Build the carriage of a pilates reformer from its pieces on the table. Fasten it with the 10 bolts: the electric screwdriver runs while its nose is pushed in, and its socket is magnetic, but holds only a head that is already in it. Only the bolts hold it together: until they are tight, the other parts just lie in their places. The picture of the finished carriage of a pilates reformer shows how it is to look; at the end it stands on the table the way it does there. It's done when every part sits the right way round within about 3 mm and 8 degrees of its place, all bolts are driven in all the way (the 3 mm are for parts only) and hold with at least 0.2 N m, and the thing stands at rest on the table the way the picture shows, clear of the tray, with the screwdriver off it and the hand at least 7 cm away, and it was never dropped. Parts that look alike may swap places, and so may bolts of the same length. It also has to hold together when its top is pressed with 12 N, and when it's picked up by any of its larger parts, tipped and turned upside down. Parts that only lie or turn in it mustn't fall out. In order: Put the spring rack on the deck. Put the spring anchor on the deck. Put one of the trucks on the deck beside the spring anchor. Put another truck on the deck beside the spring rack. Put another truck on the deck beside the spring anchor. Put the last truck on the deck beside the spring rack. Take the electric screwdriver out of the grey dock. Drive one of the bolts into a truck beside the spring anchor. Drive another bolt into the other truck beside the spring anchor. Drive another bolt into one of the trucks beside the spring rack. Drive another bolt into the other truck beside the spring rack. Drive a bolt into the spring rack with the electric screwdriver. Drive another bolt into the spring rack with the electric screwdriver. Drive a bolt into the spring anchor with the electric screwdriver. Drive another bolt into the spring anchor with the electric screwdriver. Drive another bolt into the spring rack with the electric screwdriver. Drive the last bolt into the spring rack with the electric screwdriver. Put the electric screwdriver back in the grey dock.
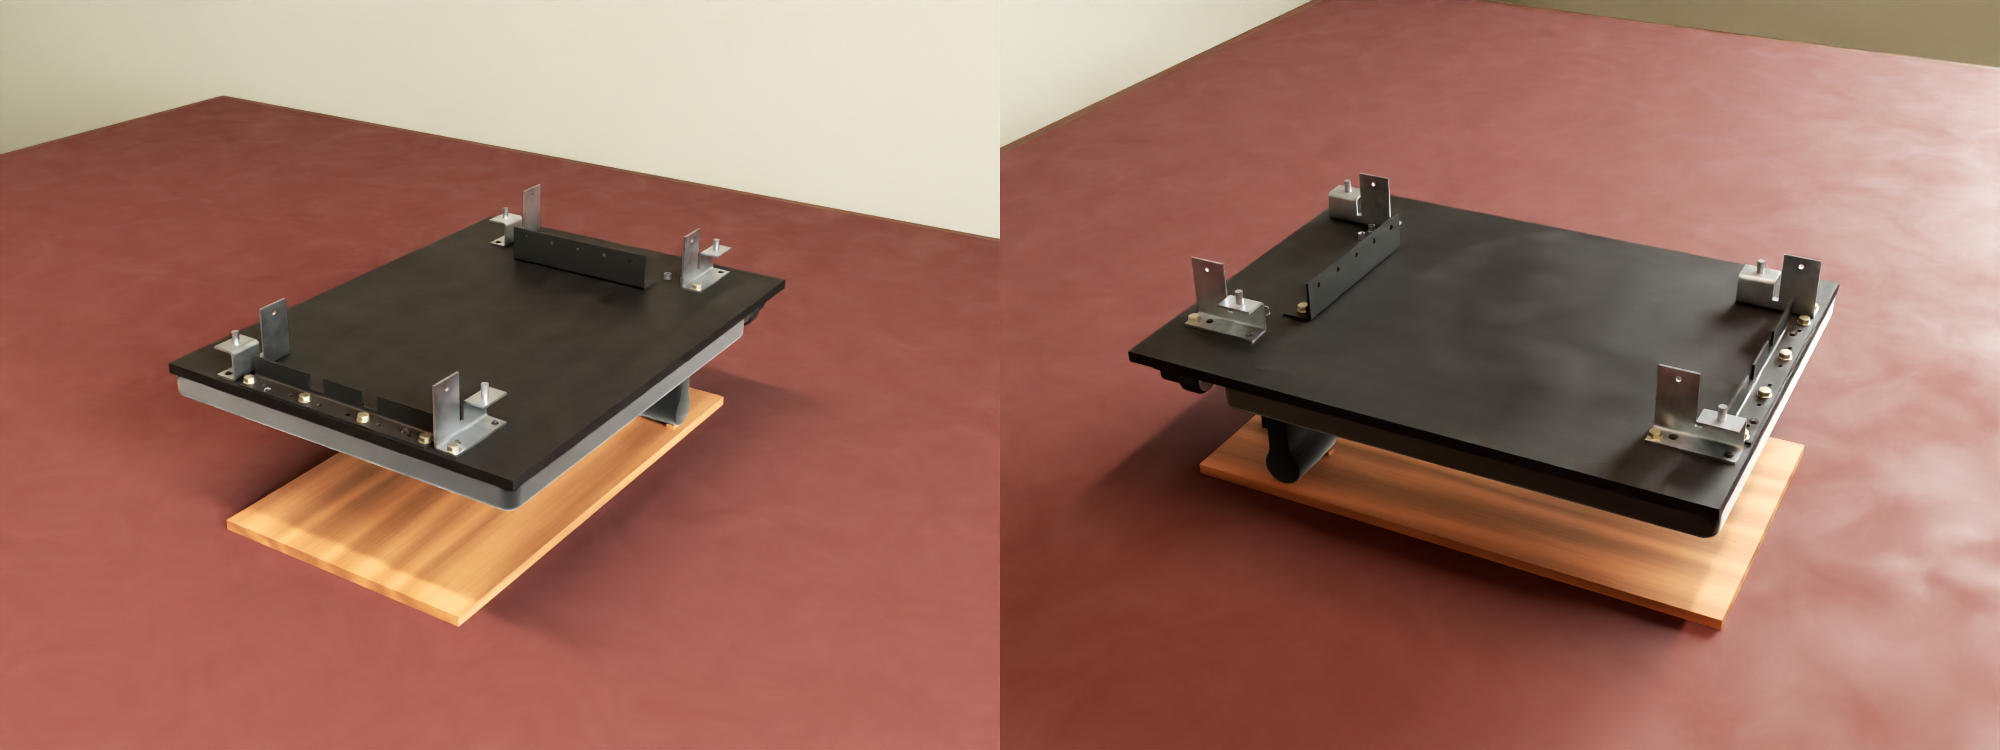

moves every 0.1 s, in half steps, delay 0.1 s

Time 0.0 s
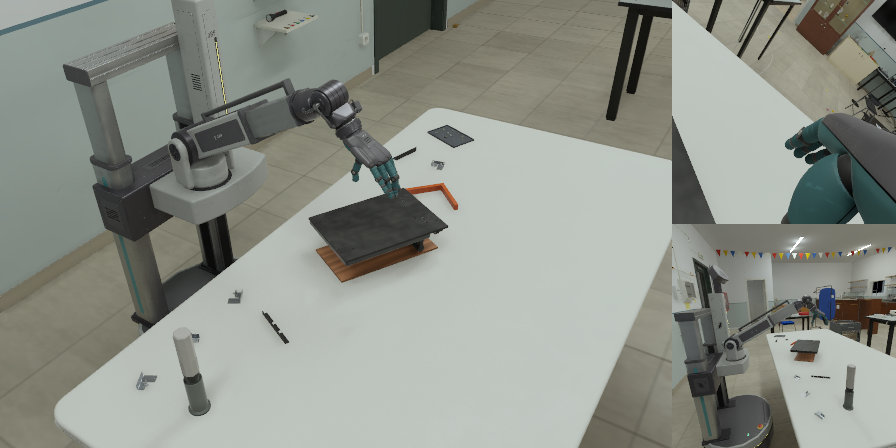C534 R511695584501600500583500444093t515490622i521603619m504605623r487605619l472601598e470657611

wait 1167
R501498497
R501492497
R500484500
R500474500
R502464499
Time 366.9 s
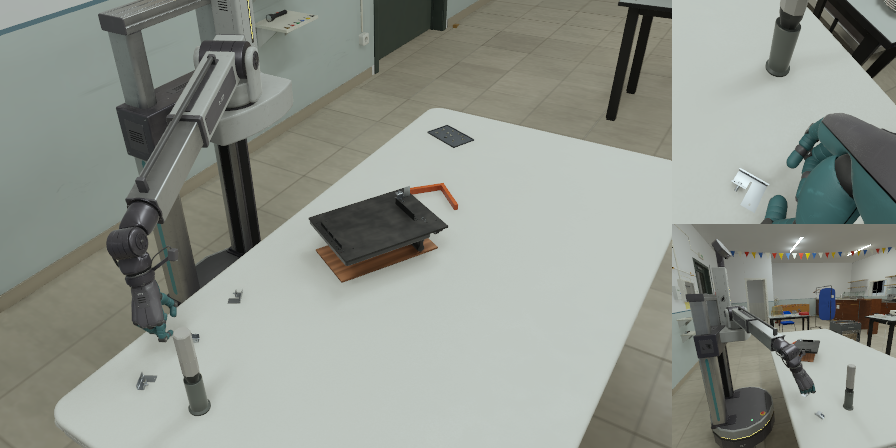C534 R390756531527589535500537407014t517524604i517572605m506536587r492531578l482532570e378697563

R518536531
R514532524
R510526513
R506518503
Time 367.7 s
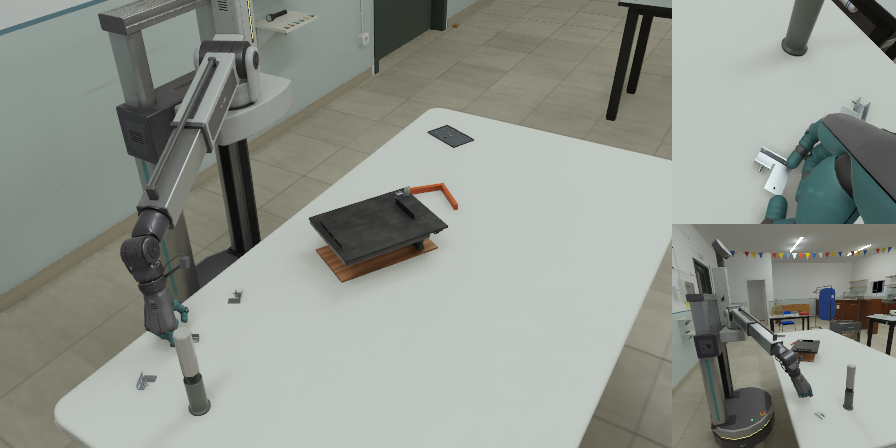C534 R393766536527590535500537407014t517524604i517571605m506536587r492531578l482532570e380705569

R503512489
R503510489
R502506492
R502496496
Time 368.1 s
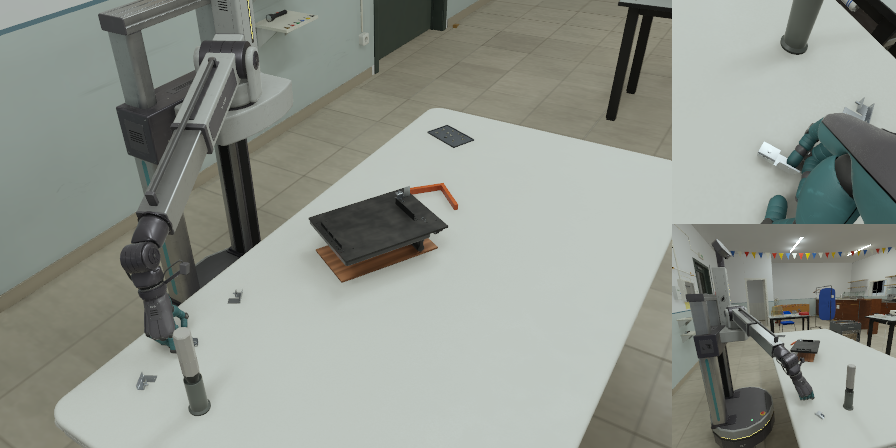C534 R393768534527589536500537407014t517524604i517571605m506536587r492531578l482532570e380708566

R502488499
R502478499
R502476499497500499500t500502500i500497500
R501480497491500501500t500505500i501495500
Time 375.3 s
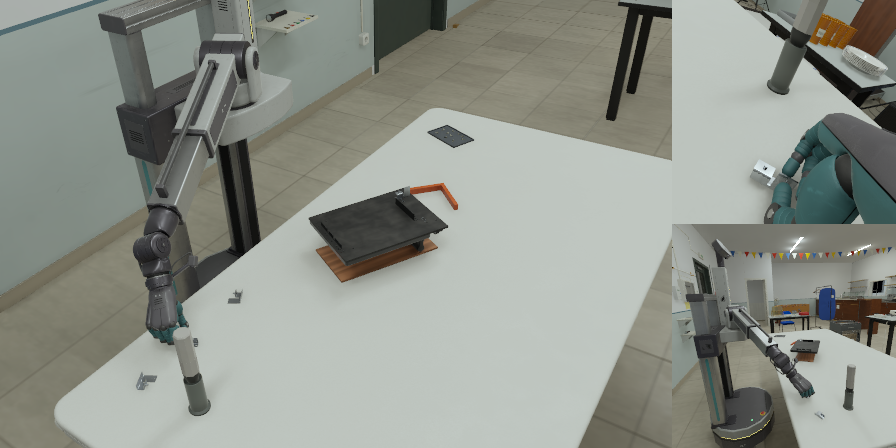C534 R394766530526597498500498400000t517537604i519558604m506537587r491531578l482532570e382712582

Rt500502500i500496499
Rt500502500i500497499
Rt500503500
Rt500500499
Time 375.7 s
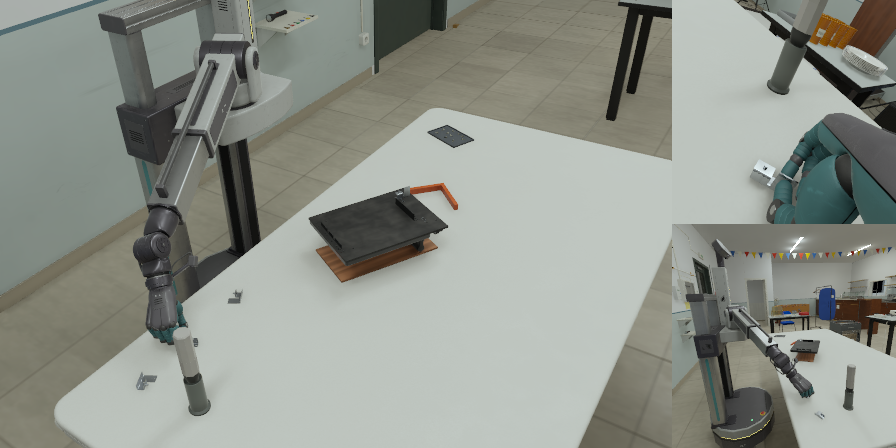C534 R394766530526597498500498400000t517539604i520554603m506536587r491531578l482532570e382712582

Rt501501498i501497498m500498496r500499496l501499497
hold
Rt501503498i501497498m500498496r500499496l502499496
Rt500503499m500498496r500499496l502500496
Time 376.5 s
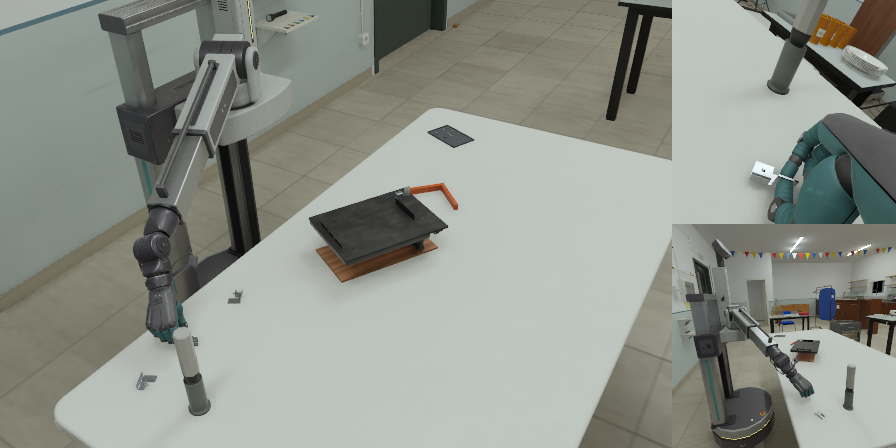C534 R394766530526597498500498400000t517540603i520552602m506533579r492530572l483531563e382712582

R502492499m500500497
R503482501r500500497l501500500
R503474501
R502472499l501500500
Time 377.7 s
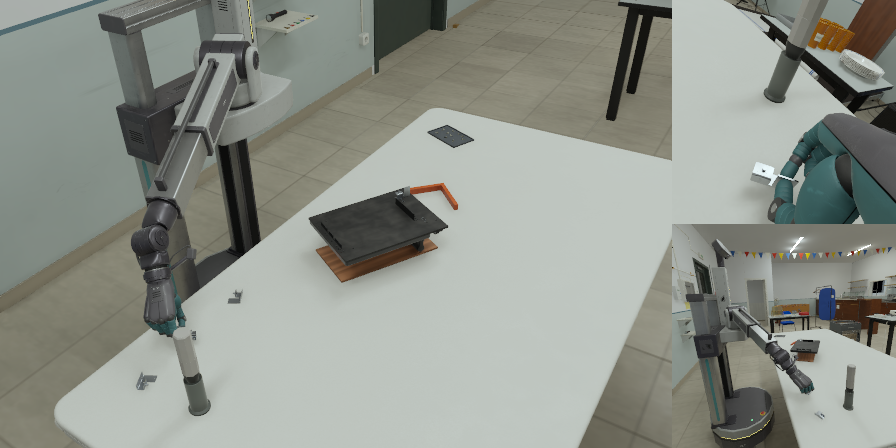C534 R394761529526597498500498400000t517540603i520552602m506533575r492529569l483531561e382707582

hold
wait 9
Rt501503498
hold
hold
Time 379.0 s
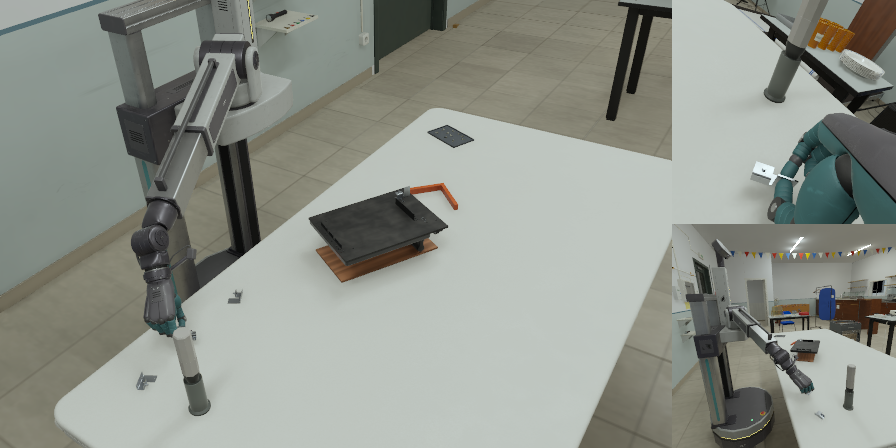C534 R394761529526597498500498400000t518540604i520552602m506533575r492529569l483531561e382707582

hold
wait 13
R504496502
R514490508500498500500
R528484516
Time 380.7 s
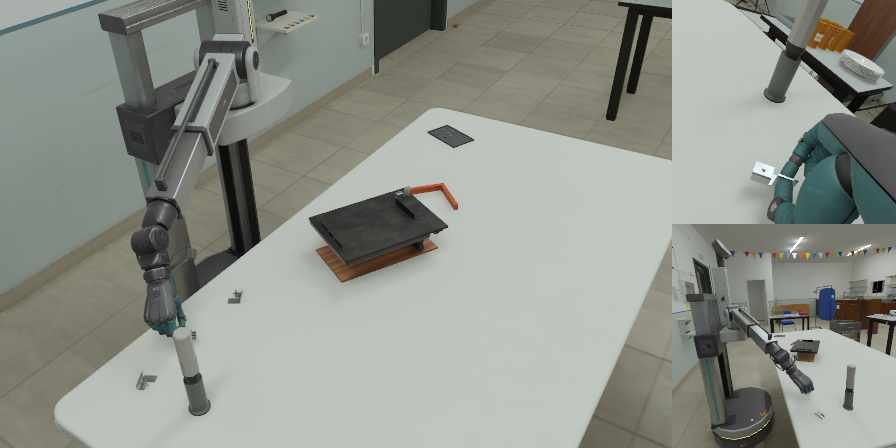C534 R394761530526597498500498400000t518540603i520552602m506533575r492529569l483531561e382707582

R545476525502496499500
R561468534503494498500
R577464541504492500500
R586464545504492500500
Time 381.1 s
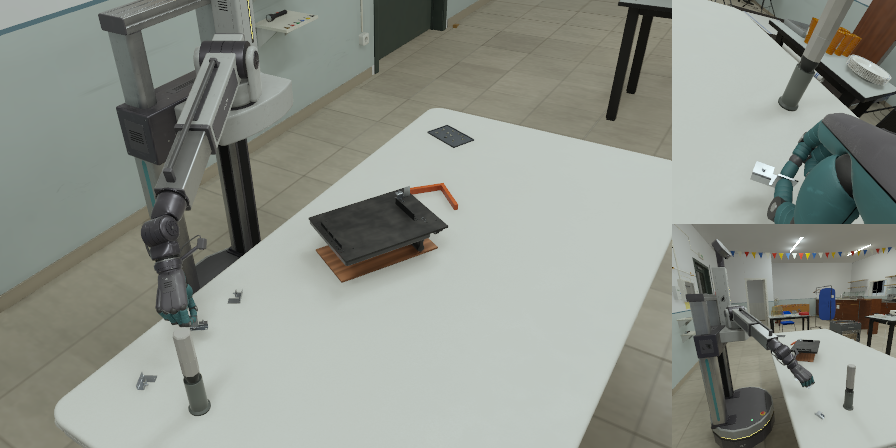C534 R402756535526596500503499400000t518540603i520552602m506533575r492529569l483531561e389702587

R588464548504492500500
R587466551503492498500
R587468551505492497500
R587470551506492499500
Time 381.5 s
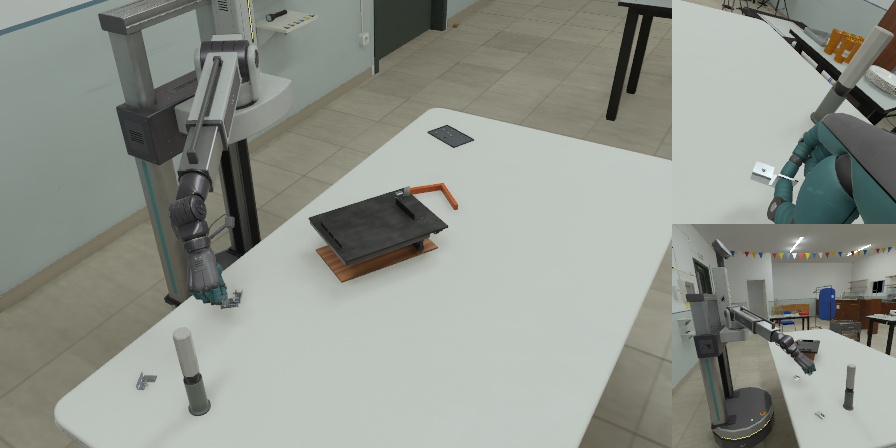C534 R421749545526596504509502400000t518540603i520552602m506533575r492529569l483531561e403695595

R590472552506490499500
R592472551505490497500
R592474551505492497500
R592478551504492500500
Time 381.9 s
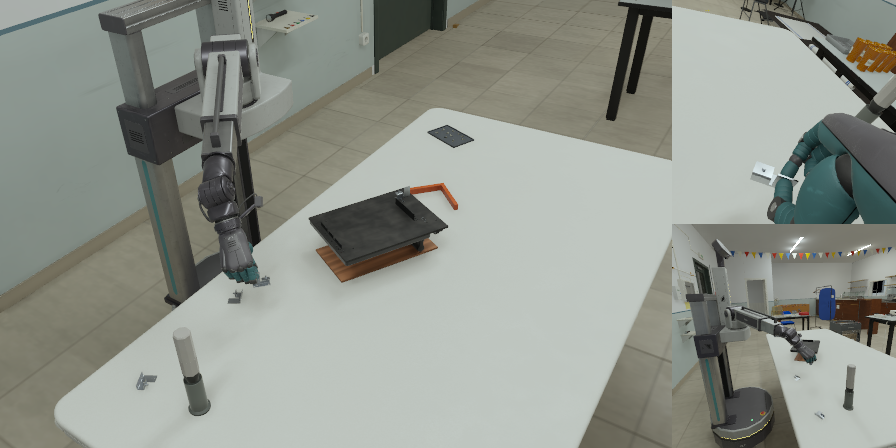C534 R439742556527596510515506401000t518540603i520552602m506533575r492529569l483531561e417689603

R593480553504490500500
R595480552505490497500
R592482551505492497500
R592486551505492497500
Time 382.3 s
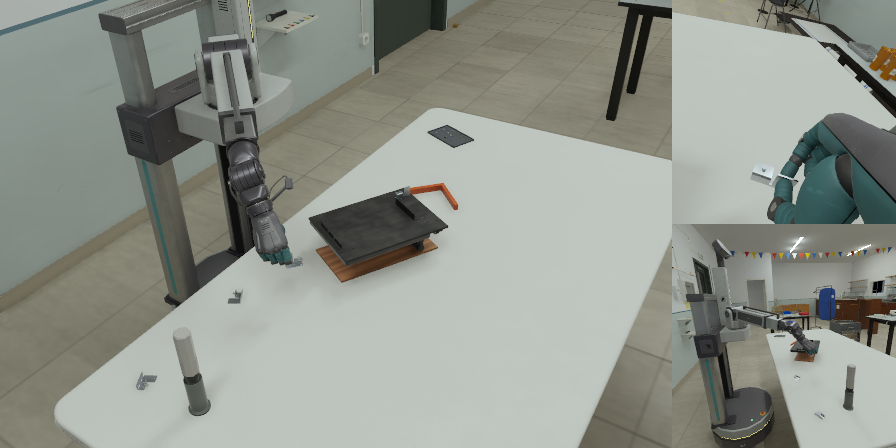C534 R459738568526595514521509403000t518540603i520552602m506533575r492529569l483531561e431684611

R595488552505490497500
R591490549506490499500
R581494544504492500500
R567496535503494498500
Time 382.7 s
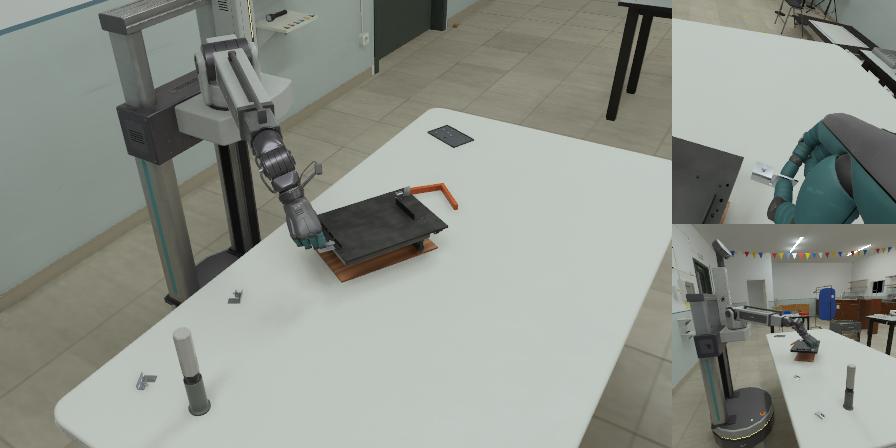C534 R478735579526595519527512405000t518540603i520552602m506533575r492529569l483531561e446682618

R547500526
R531502517502498499500
R517502509502498499500
hold
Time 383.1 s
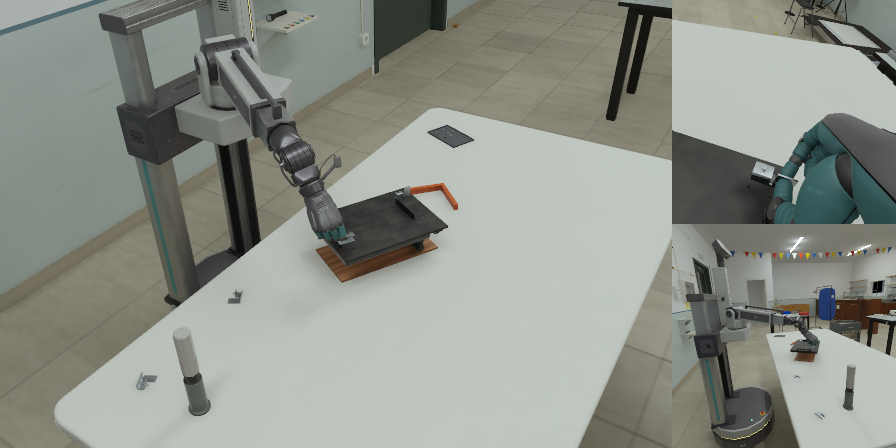C534 R489735585526594521530513406000t518540603i520552602m506533575r492529569l483531561e454681622

hold
hold
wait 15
Rt500503498
hold
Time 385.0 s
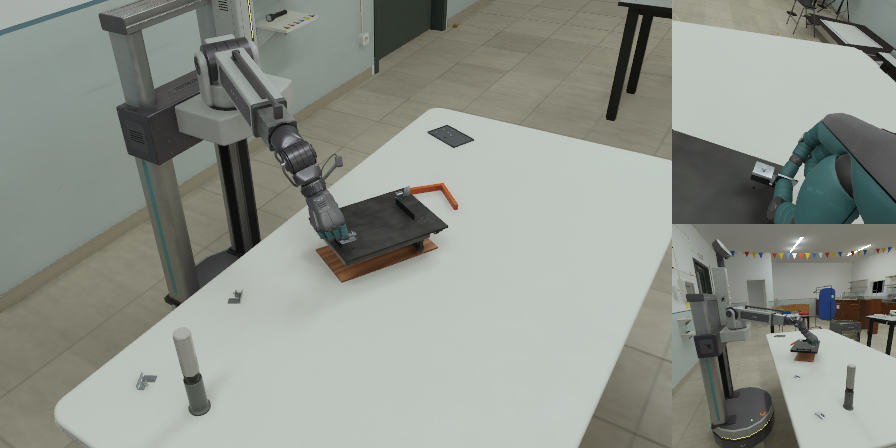C534 R490735586526594522531514406000t518540603i520552602m506533575r492529569l483531561e454682622

hold
hold
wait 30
Rt501502499
hold
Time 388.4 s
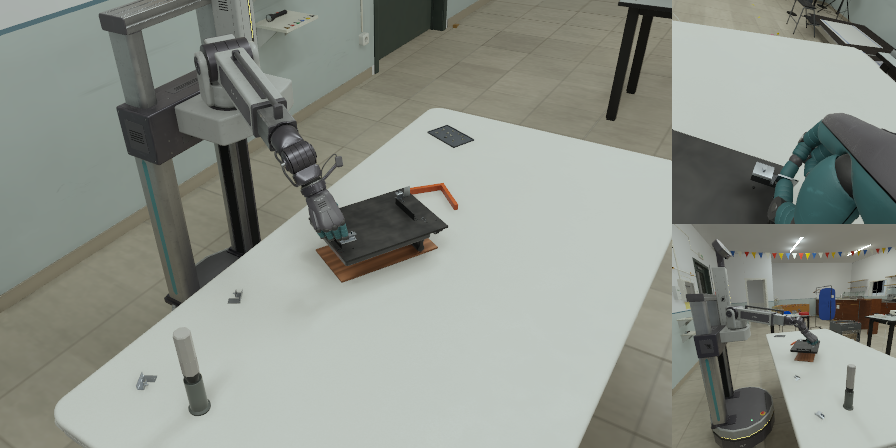C534 R490735586526594522531514406000t517540603i520552602m506533575r492529569l483531561e454682622

hold
hold
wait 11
R500504500
R498512501502496499500
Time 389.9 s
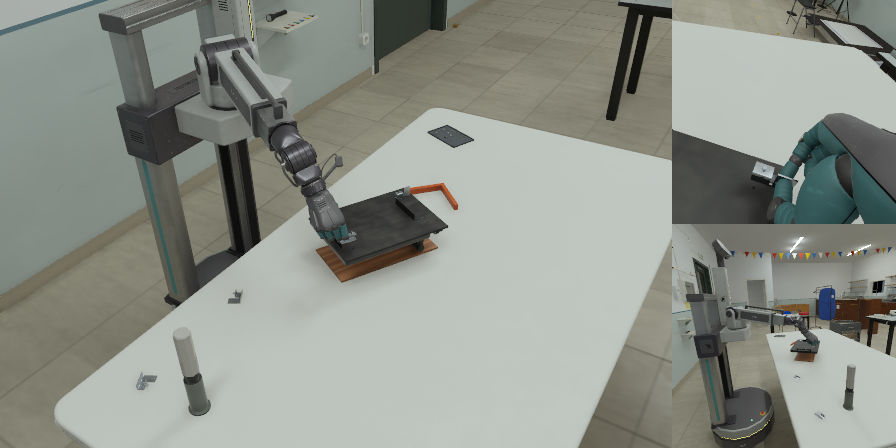C534 R490735586526594522531514406000t518540603i520552602m506533575r492529569l483531561e454682622

R497520502503494498500
R496526500506496499500
R497528502506496499500
R498522501
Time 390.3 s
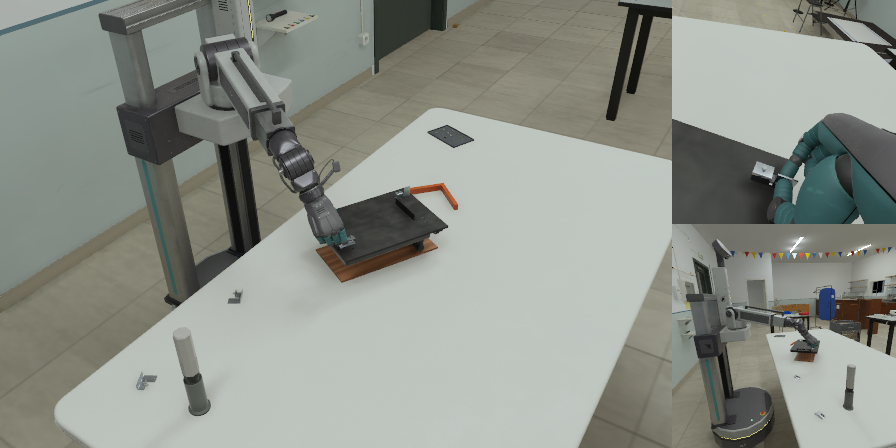C534 R489739586526593526534516407000t518540603i520552602m506533575r492529569l483531561e453685621

R500514500
hold
hold
hold
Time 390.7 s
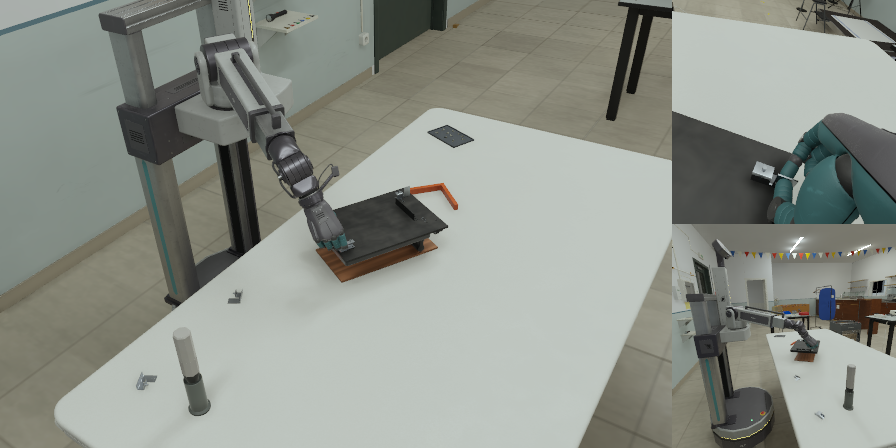C534 R489742587526593527535517408000t518540603i520552602m506533575r492529569l483531561e453687620

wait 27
Rt500503498
hold
hold
hold
hold
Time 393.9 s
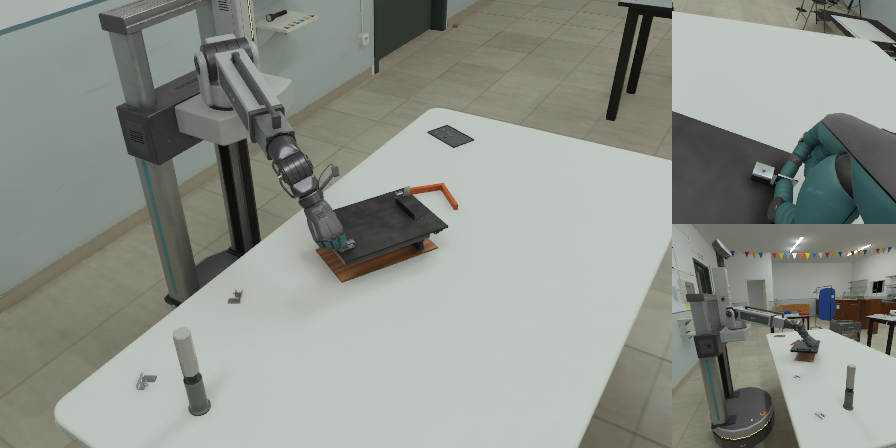C534 R489742587526593527535517408000t517540603i520552602m506533575r492529569l483531561e453687620

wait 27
R502502499500502500500
R503504498502504499500
R503506498
R503506498
R502504499
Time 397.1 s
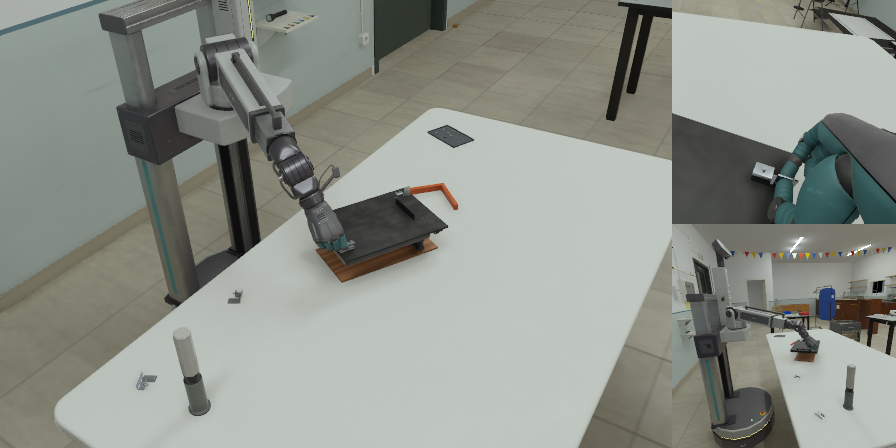C534 R489743586527592527533517407000t517540603i520552602m506533575r492529569l483531561e453688620

hold
Rt501502499
hold
hold
hold
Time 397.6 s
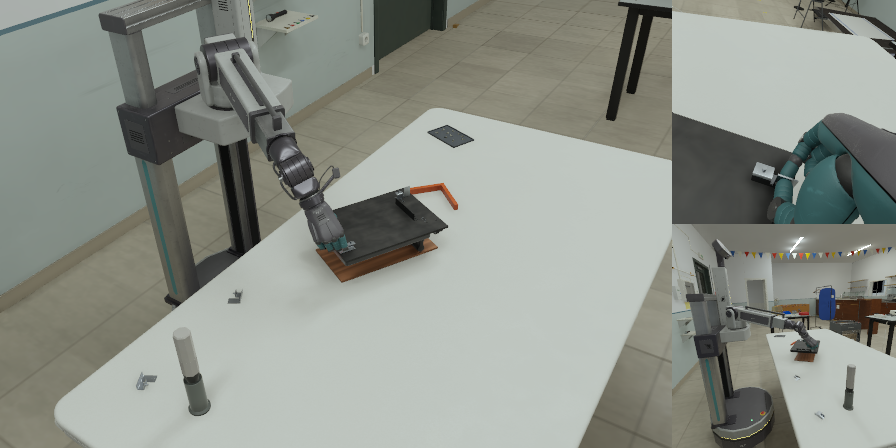C534 R489743586527592527533517407000t518540603i520552602m506533575r492529569l483531561e453688620

hold
Rt500503499
hold
R501502497
R501504497
R502500499
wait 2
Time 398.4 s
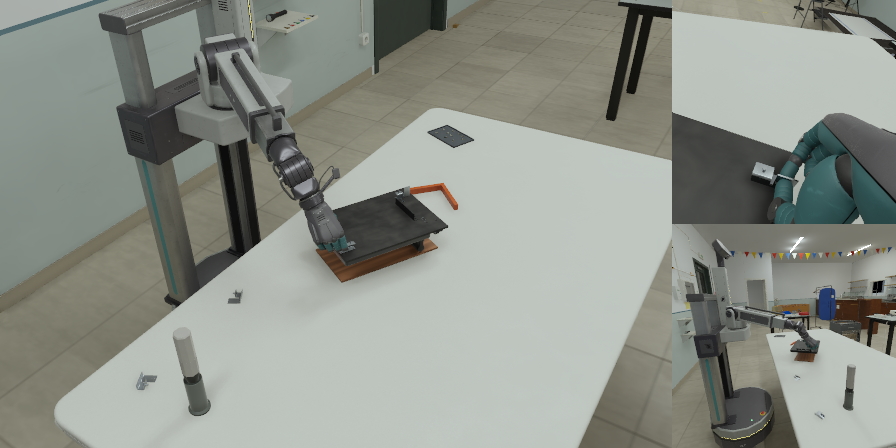C534 R489743586527592527533517407000t517540604i520552602m506533575r492529569l483531561e453688620

Rt501503498
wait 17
Ri500498500
hold
hold
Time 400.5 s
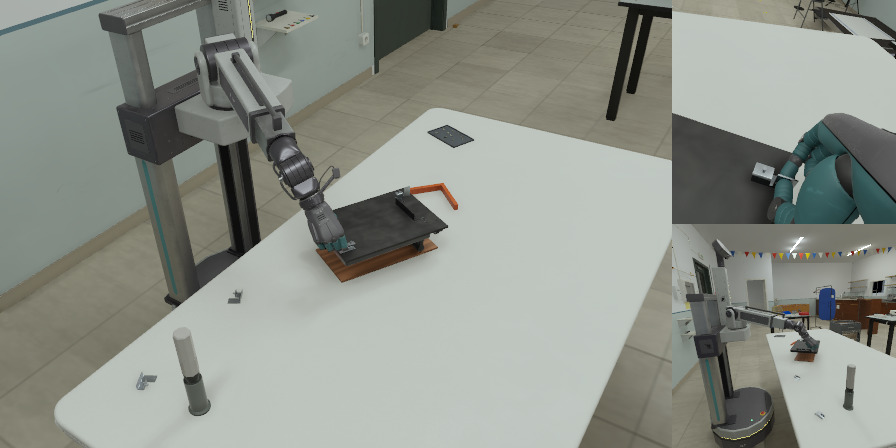C534 R489743586527592527533517407000t518540603i520552602m506533575r492529569l483531561e453688620

hold
hold
hold
hold
hold
hold
hold
hold
Ri500498499
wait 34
Rt500502499i500499499
Rt500501500i500499500r500500499
Rt500499500i500501500r500500501
Rr499500500
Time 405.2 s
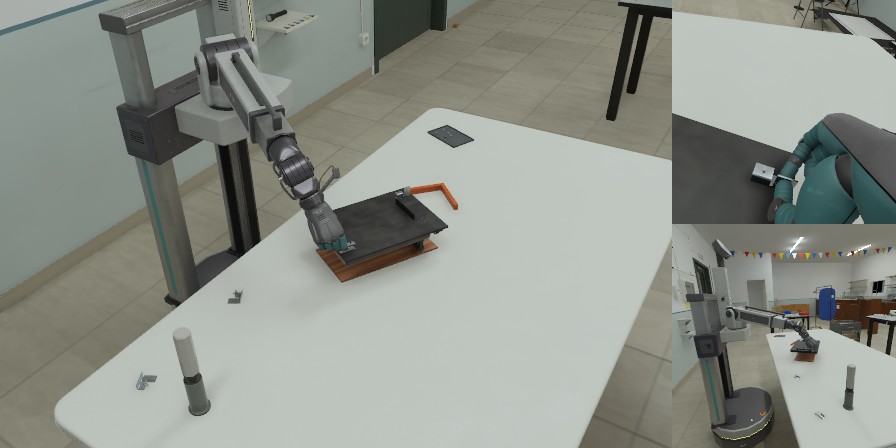C534 R489743586527592527533517407000t517539604i520552603m506533575r492529569l483531561e453688620

Rt501499500i500501500r500500499
Rt500499500i499502501r500500499
Rt500495500i499504501
Rt500492499i498511502m500501503r500501503l500500503
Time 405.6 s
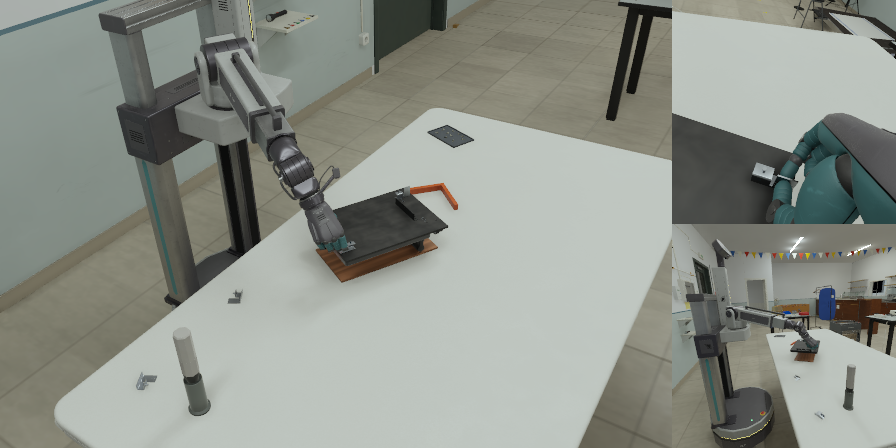C534 R489743586527592527533517407000t518538604i520554603m506533575r492529569l483531561e453688620

Rt500490501i498512502r499502505l499501506
Rt499490502i498511502m500501503l499501505
Rt500494502m500501503r500501503l499501504
Rt500498499m500501503r500501503
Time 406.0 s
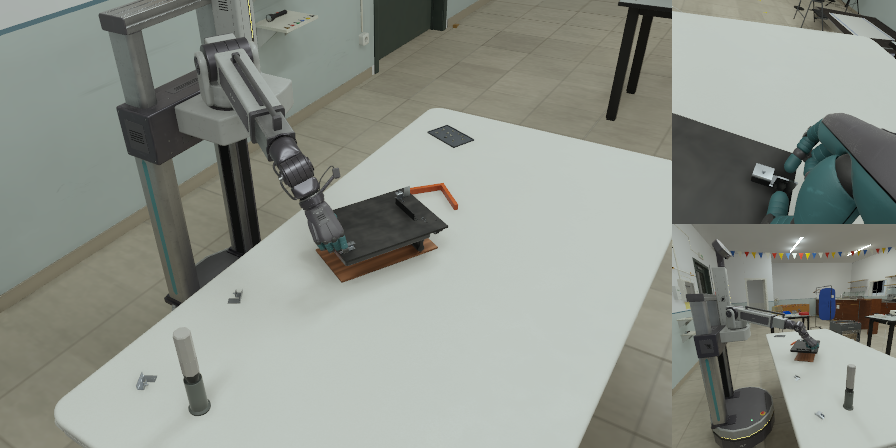C534 R489743586527592527533517407008t517527605i518566605m507534578r491531574l482532566e453688620

Rt501501499i500501500m500501503l500501502
Rt500502499m500501503r500500503l500500504
Rm500501503
Rm500501503r500500501
Rm500501503
hold
Rm500501502
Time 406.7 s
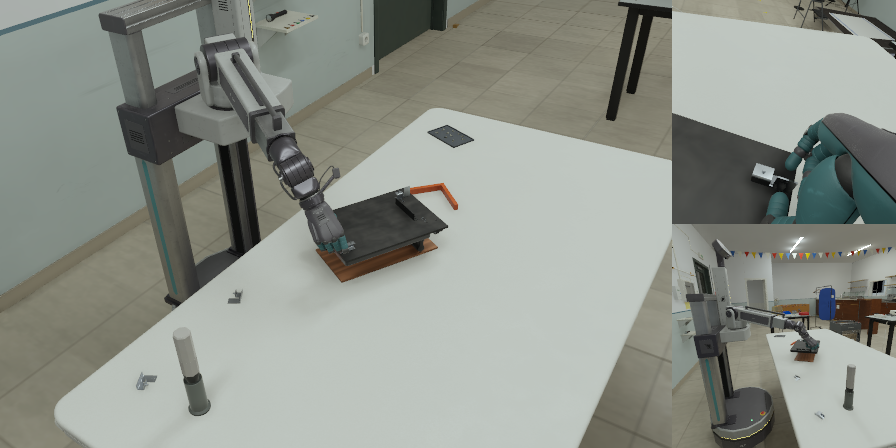C534 R489743586527592527533517407010t517527604i518568606m507536584r491531578l482532570e453688620

Rm500500502
hold
R499496498
R498490497
R494480494
R492470491
